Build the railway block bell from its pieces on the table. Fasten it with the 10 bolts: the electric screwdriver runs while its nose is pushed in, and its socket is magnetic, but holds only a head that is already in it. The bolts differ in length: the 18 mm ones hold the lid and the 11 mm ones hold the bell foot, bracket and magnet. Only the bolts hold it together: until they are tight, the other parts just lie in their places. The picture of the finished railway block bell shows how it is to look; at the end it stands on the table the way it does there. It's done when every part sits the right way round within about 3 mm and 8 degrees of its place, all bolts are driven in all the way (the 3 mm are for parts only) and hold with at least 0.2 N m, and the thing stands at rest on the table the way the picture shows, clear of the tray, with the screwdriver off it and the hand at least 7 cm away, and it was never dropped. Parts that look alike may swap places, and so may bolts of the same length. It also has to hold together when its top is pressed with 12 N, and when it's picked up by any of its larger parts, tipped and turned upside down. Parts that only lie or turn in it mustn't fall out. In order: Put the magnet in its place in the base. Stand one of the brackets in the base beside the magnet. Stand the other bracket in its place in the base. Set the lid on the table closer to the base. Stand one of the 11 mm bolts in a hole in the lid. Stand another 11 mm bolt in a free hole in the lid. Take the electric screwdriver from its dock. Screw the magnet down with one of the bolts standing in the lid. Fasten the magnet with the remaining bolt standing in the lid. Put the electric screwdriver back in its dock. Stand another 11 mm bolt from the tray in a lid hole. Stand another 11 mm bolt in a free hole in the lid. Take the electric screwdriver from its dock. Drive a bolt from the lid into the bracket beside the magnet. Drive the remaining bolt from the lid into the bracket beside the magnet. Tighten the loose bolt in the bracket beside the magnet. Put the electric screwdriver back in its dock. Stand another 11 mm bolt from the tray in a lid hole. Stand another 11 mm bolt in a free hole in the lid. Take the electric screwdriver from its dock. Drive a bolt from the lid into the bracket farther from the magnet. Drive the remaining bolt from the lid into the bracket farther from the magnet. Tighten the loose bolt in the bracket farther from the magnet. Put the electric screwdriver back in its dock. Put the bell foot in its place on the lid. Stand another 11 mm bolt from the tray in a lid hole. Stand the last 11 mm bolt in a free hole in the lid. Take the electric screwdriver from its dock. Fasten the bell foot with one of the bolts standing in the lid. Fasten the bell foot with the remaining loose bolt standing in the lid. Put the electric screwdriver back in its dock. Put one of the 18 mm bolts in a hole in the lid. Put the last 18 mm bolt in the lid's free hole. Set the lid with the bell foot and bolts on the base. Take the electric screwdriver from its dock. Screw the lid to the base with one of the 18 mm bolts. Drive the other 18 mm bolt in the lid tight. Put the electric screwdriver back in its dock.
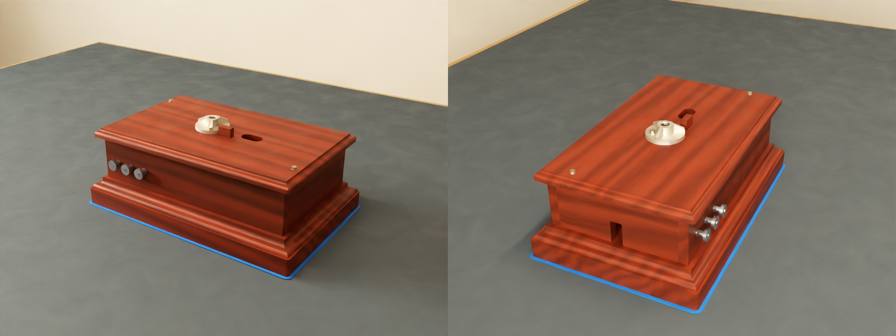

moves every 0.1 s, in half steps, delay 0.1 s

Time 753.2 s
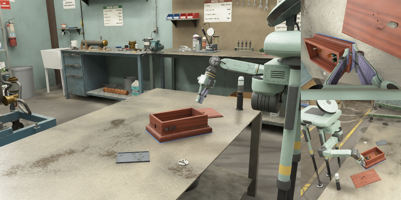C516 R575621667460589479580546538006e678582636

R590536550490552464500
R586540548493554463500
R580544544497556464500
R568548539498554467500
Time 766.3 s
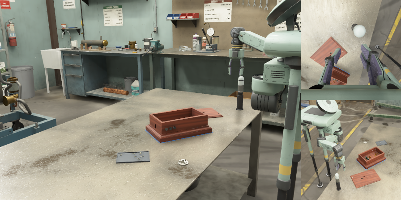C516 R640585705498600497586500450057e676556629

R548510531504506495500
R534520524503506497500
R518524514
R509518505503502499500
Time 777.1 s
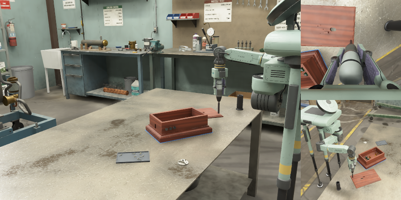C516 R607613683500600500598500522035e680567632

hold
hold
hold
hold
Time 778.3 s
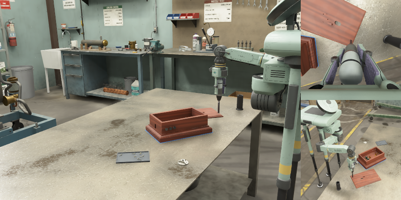C516 R607612683500600500578501563035e680570632

R498504499
R500506500
R500510500
R500510500
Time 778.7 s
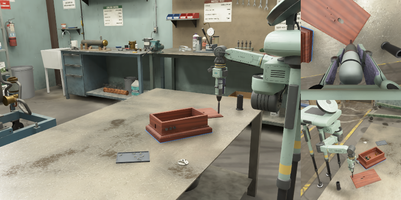C516 R607612683500600500573501568035e680570633

R500508500
hold
hold
hold
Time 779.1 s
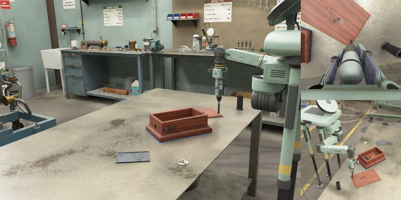C516 R607613683500600500573500568035e680571633

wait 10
R500502500
R500496500
R501490498
R501484498
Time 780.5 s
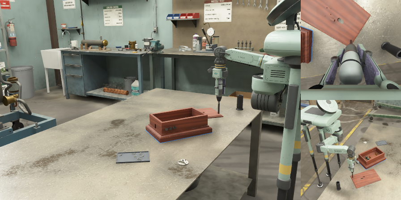C516 R607613683500600500573501568035e680570632

R501478498
R497472497500498500500
R493466495498494499500
R484456487500488500500
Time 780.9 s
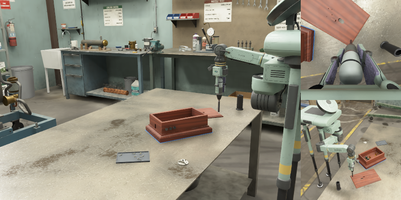C516 R607609682499600500573501568035e680569632

R471446474500482500500
R456442459500474500500
R444442446500468500500
R436448439500468500500
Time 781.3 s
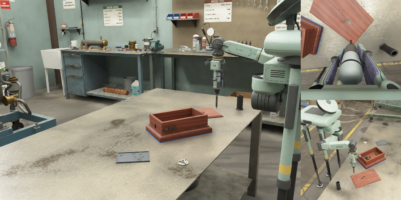C516 R601598677500600499563501577035e675564633

R435456436500470500500
R432464433500470500500
R429466430500470500500
R427470429500470500500
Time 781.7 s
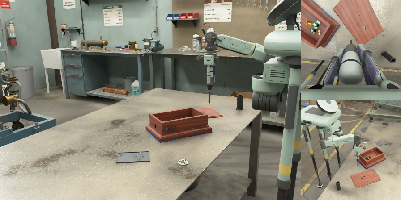C516 R587589663500600500543500590035e667558635

R428476431500470500500
R428482431499470502500
R427486429497468501500
R427490429500468500500
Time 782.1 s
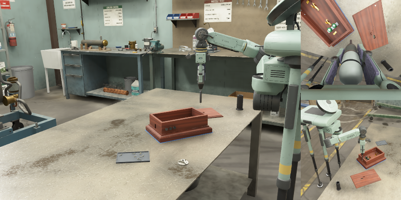C516 R571584648500600500522500598035e655554638

R425494428500466500500
R432508433499466502500
R436522439499466502500
R450536453500472500500
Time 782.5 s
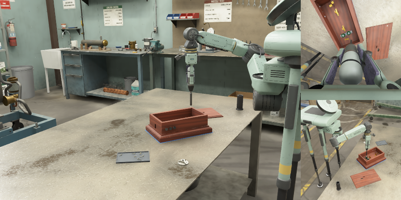C516 R555584632500600500496500600035e640552640

R464546465500478500500
R480552479497486501500
R493550491499492502500
R497542497
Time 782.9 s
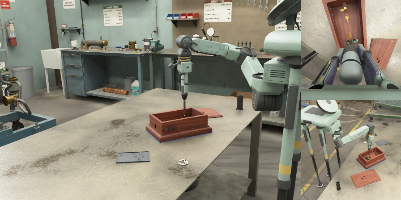C516 R546594624501600500479500598035e632556642

R498534499500500500500
R500522500
R502510501
hold
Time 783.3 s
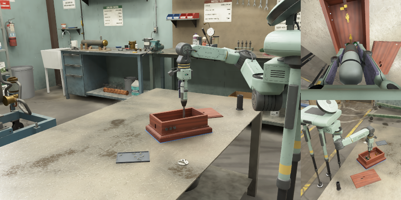C516 R546602624500600499478501597035e632560644

R500498500
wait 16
R500498500
hold
hold
R500498500
hold
R500500500
R500502500
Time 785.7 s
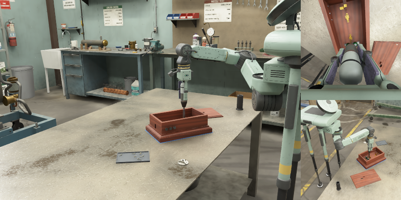C516 R546602624500600499478501598035e632560644

R500506500
hold
hold
hold
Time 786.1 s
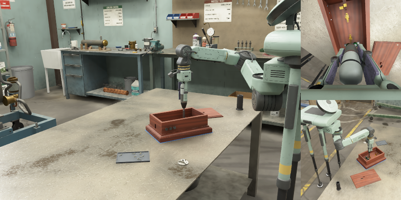C516 R546604624500600499478501598035e632561644

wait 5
R500498500
hold
hold
R500500500
R500502500
R500504500
R501506498
R501506498
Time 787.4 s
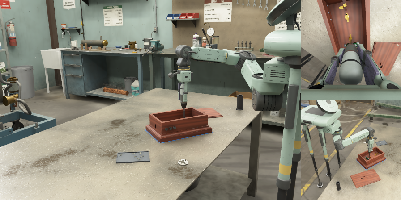C516 R546605624500600499478501598035e632561644

R500506500
R500508500
hold
R500506500
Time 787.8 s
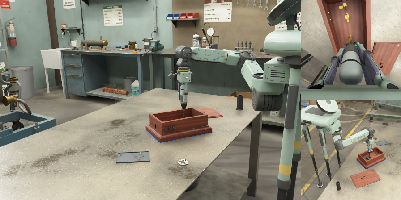C516 R546605624500600500478500598035e632561645

hold
hold
hold
hold
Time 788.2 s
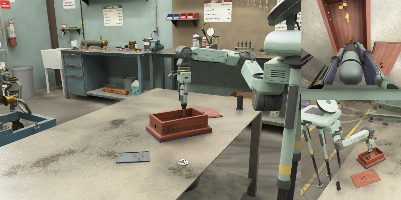C516 R546605624500600500478500598035e632561645

R500506500
hold
hold
hold
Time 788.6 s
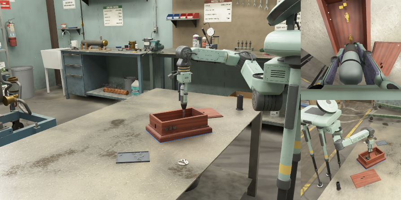C516 R546605624500600500478500597035e632561645

hold
R500506500
hold
hold
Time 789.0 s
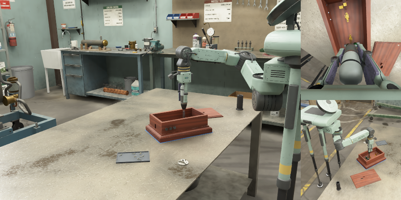C516 R546606624500600500478500597035e632562645

hold
hold
hold
hold
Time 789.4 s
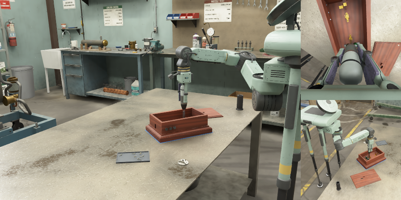C516 R546606624500600500478500597035e632562645

hold
hold
hold
hold
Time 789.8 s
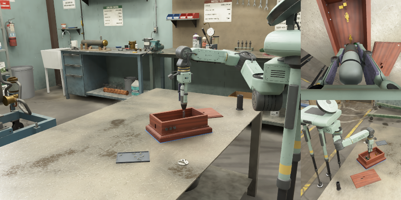C516 R546606624500600500478500597035e632562645

hold
R500502500
R500498500
R500494500
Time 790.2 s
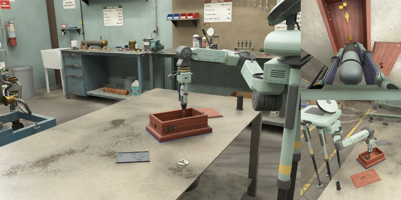C516 R546606624500600500478500597035e632562645

R500488500
R500480500
R499470502
R499460508500504500500
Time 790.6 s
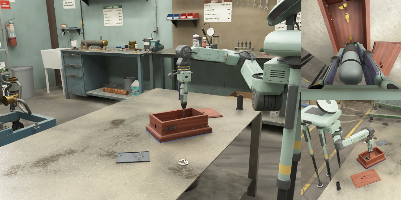C516 R546604624500600499478501598035e632561644

R499450519500510500500
R498440533500516500500
R495436552500522500500
R492440570502524501500
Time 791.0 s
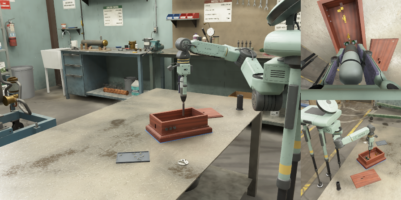C516 R545594628500600499485501599035e632556643

R490452582502526501500
R488466592500528500500
R487478600500528500500
R488488603502528501500
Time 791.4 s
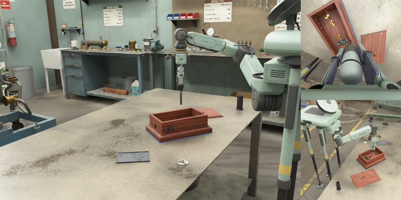C516 R543583648500600498507502600035e627552640

R491498606504528500500
R489512605504528500500
R488524603502528501500
R490534597502528501500
